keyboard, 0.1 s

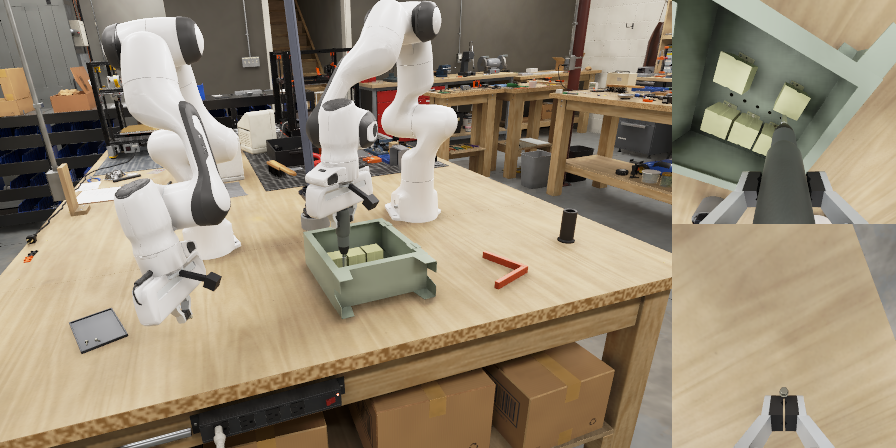R -343 502 791, 19 98 -5, -20 -1 -98, 2. L -5 400 1029, 0 100 1, -69 1 -72, 37. Camera 582, -2 37 93, 100 5 0

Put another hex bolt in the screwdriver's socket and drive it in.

R> d17 r3 w12 k1 l3 x2 L> x10
